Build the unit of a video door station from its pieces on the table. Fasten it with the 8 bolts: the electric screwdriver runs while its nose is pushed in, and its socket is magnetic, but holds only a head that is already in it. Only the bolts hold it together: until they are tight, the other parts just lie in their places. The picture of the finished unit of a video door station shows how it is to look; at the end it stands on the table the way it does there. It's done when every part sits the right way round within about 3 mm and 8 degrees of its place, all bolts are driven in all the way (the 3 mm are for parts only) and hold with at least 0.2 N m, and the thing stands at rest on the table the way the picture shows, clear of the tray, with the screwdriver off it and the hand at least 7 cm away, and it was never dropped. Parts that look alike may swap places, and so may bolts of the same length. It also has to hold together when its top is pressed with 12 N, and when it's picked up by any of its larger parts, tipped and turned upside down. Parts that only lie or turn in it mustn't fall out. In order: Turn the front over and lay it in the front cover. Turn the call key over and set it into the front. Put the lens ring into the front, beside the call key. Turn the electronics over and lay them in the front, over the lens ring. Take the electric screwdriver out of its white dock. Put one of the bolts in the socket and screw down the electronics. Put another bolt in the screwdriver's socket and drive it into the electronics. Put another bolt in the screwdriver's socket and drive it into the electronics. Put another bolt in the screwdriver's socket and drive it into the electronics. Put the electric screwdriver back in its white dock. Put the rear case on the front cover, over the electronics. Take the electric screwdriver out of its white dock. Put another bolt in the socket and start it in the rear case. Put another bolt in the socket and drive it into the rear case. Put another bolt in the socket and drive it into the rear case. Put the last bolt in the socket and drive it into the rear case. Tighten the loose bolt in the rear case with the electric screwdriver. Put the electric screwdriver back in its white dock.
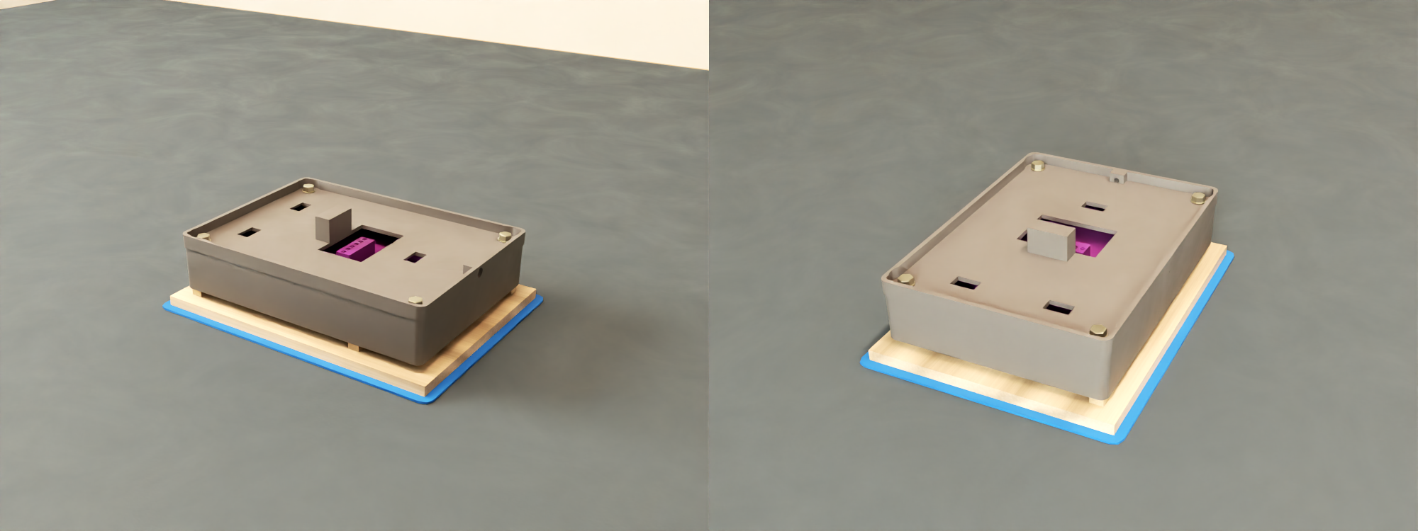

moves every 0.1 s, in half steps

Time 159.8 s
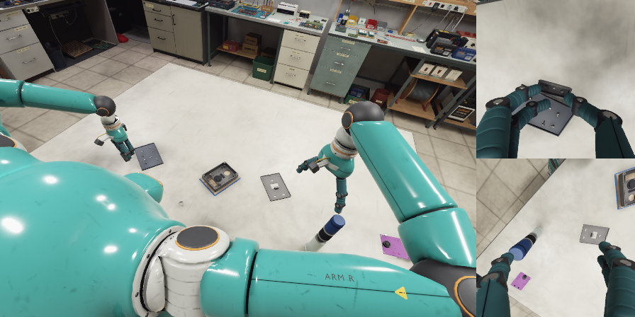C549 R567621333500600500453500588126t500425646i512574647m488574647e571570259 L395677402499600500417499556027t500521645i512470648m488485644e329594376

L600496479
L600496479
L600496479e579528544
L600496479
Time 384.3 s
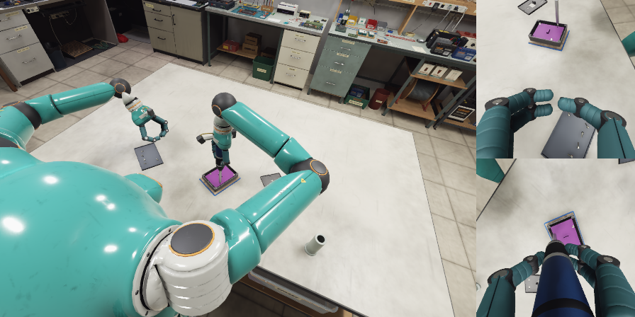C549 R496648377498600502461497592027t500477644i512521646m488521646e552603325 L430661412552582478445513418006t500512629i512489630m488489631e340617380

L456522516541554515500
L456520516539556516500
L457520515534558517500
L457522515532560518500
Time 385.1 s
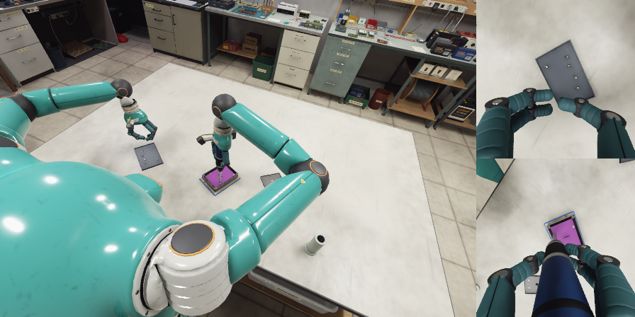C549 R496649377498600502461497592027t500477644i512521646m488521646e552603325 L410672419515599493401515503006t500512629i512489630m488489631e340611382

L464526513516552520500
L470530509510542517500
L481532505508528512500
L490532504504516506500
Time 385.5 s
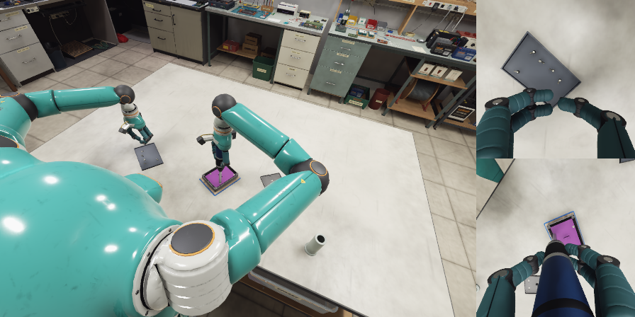C549 R496649377498600502461497592027t500477644i512521646m488521646e552603325 L404678422501600500406501535006t500512629i512489630m488489631e340611382

L497526503501508503500
L500518500
L501508498
Ri500476491
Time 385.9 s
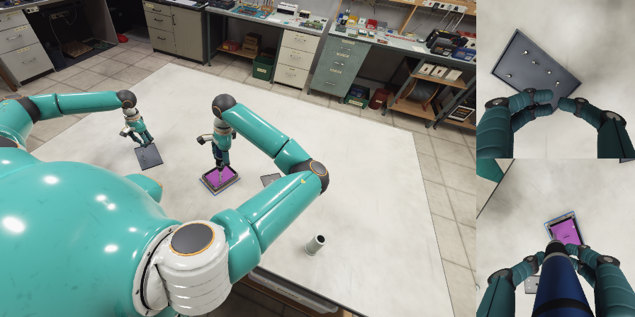C549 R496649377497600502461497592027t500477644i512521646m488521646e552603325 L403682422500600500408500538006t500512629i512489630m488489631e341613382

hold
hold
hold
hold
hold
hold
hold
hold
hold
hold
hold
hold
hold
hold
hold
hold
hold
Ri500475490
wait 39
L500502500
R499498502 L498508499
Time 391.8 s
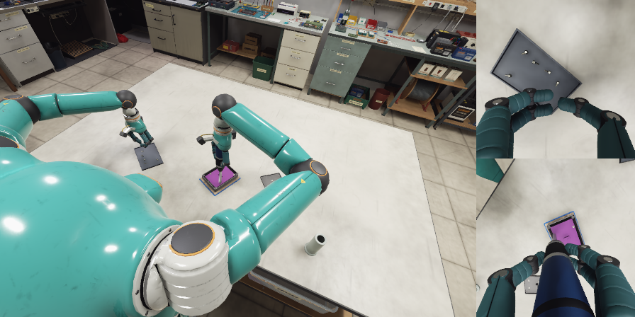C549 R496649377497600502461497592027t500478644i512522646m488521646e552603325 L403682422500600500407500538006t500512629i512489630m488489631e341613382

R499500502 L498518499
L498532499
L498544499
L501542498
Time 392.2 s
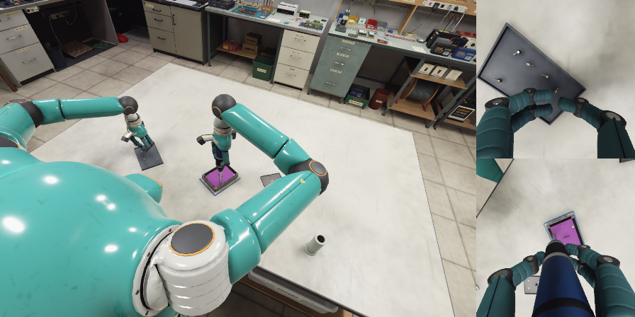C549 R496650377498600502461497592027t500478644i512522646m488521646e552603326 L403690422500600500407500538006t500512629i512489630m488489631e342616381

L501532498
L498520499
L500512500
hold
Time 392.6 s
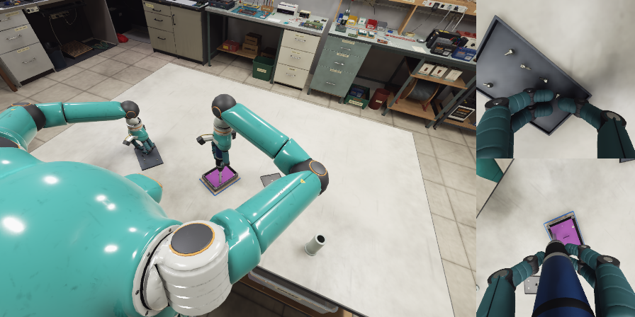C549 R496649377498600502461497592027t500478644i512522646m488521646e552603326 L403694422500600500407500538005t500512629i512489630m488489631e342619381

hold
Lt500497500i500503500m500503500
Lt500496500i500505500m500505500
Lt500496500
Lt500496500i500505500m500504500
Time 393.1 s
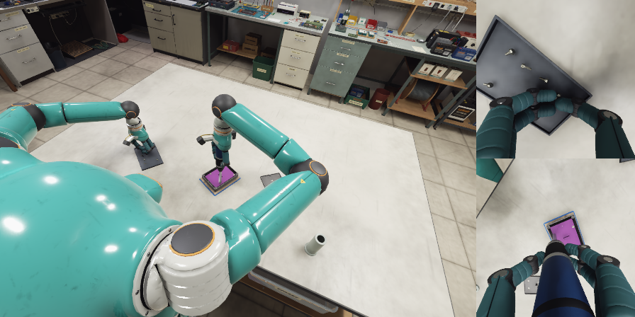C549 R496650377497600502461497592027t500478644i512522646m488521646e552603326 L403694422500600500407500538000t500508629i512493630m488494630e342619381

Lt500500499i500501500m500501500
Lt500498499i500502499m500502499
Lt500496497i500503498m500504498
L498498499
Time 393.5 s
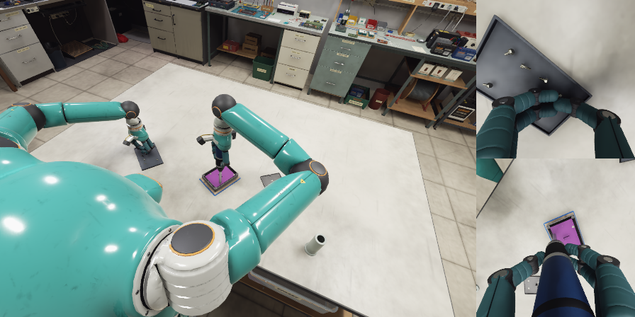C549 R496650377497600502461497592027t500478644i512522646m488521646e552603326 L403694422500600500407500538000t500505628i512496629m488496629e342619381

L500490500t500498499i500502499m500502499
L500478500i500501500m500501500
L502466501
L500466500
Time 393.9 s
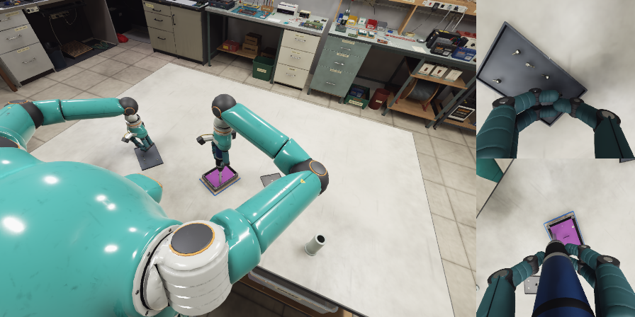C549 R496649377498600502461497592027t500478644i512522646m488521646e552603326 L403688422500600500407500538000t500505628i512496630m488496630e342617381

L498472499
R500498500 L498484499
hold
hold
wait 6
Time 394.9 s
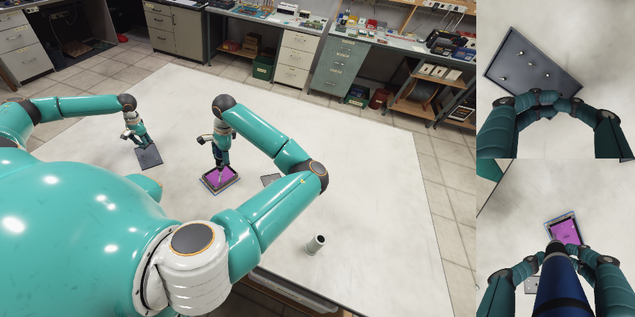C549 R496649377497600502461497592027t500478644i512522646m488521646e552603326 L403686422500600500407500538000t500505628i512496630m488496630e341615382

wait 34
R500498500 L500494500500498500500
R502498501 L500486500
L504478500499494497500e498484504
R500498500 L512472496498486495500
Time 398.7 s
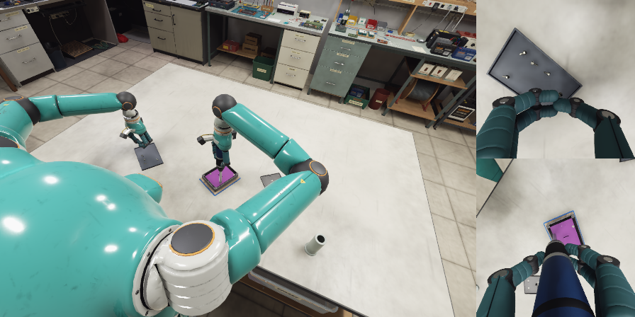C549 R496650377498600502461497592027t500478644i512522646m488521646e552603325 L403683422501600500407501536000t500505628i512496630m488496630e341613382

L520466493493472491500
L526468489489460485500
L533470488486450481500
L539474484481442479500
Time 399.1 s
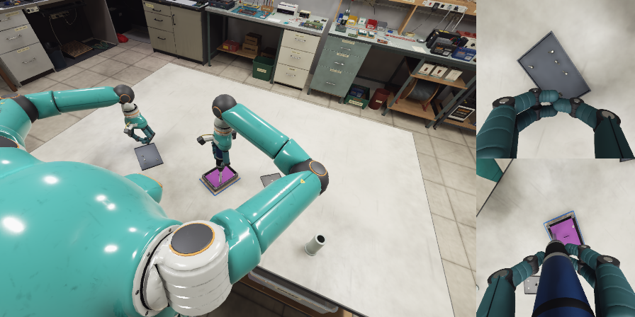C549 R496650377497600502461497592027t500478644i512522646m488521646e552603325 L409676420512599495401512508000t500505628i512496630m488496630e340612382

L544476484477440477500
L544476484474438478500
L544476484471440481500
L544478484468442482500
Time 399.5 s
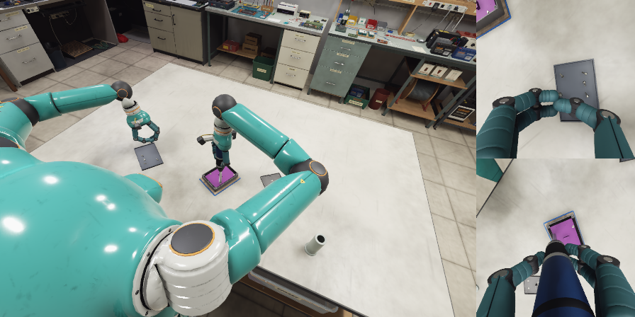C549 R496650377497600502461497592027t500478644i512522646m488521646e552603325 L419671416531594486411524460000t500505628i512496630m488496630e340615381

L543478485466442483500
L543478485463444485500
L543476485460446486500
L542478483458448487500e502510496
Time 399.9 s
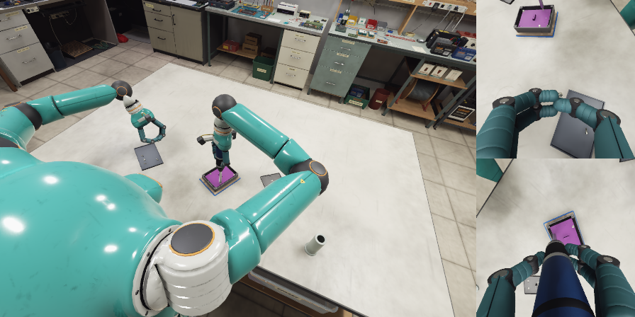C549 R496650377497600502461497592027t500478644i512522646m488521646e552603325 L429665412549584479440515422000t500505628i512496630m488496630e341619380

L544478484455450488500
R500498500 L543476485453452489500
L543476485450454490500
L544476484447456491500
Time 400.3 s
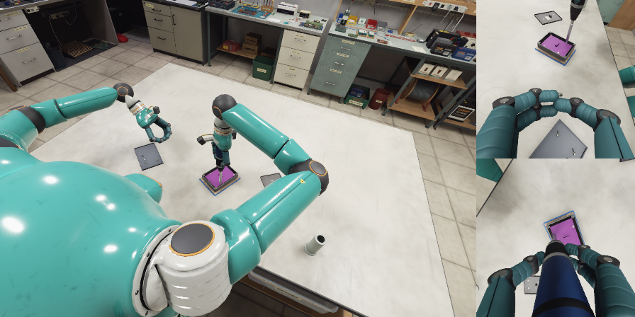C549 R496650377498600502461497592027t500478644i512522646m488521646e552603325 L439660409565571472472487405000t500505628i512496630m488496630e342622379

L544476484447458491500
L544478484445460492500
L544480484444466494500
L544482484446470495500
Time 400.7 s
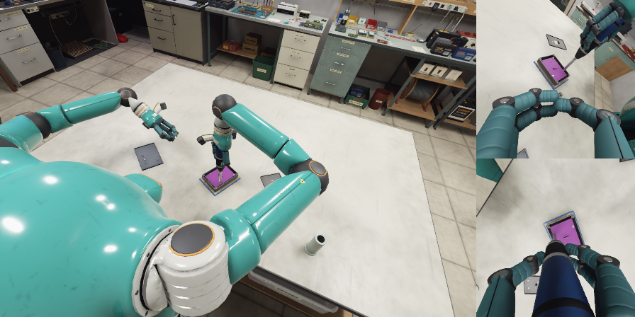C549 R496650377498600502461497592027t500478644i512522646m488521646e552603325 L449655405577554467498449414000t500505628i512496630m488496630e345626379

L544488484457476495500
Rt500530486 L543494481467482495500
L539500484479490498500
L534506486
